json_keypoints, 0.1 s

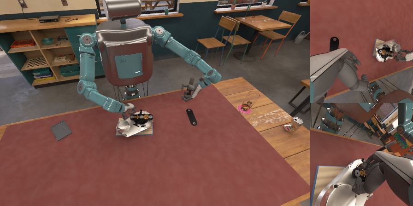R 457 -78 93, 5 6 -100, -55 84 2, 21, tips 17 22 106, 17 72 108, 7 43 74. L 464 273 225, -62 -74 -26, -42 4 90, 23, tips 17 -21 106, 17 -73 108, 6 -44 74. Base. Camera 1103 -105 850, -67 21 -71, 29 96 1
{"right": {"points": [450.4, -85.3, 212.5, 467.7, -94.9, 92.4, 445.3, -60.6, 93.4], "thumb": [16.8, 21.7, 106.4], "index": [16.6, 71.9, 108.1], "middle": [6.6, 43.4, 74.3]}, "left": {"points": [539.0, 361.7, 256.3, 455.2, 274.0, 244.6, 473.4, 272.2, 205.8], "thumb": [16.8, -20.7, 106.3], "index": [16.8, -73.5, 107.7], "middle": [6.0, -43.9, 74.0]}, "base": [0.0, 0.0, 0.000]}

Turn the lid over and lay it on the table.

{"right": {"points": [450.0, -101.4, 220.4, 466.1, -111.0, 100.1, 445.4, -75.0, 101.6], "thumb": [16.7, 22.1, 106.4], "index": [16.2, 72.6, 108.1], "middle": [6.6, 43.4, 74.4]}, "left": {"points": [542.6, 365.3, 294.6, 460.9, 276.6, 275.3, 477.9, 281.4, 233.9], "thumb": [16.8, -19.6, 106.3], "index": [16.8, -74.2, 107.7], "middle": [6.0, -43.9, 74.1]}, "base": [0.0, -0.3, 0.000]}
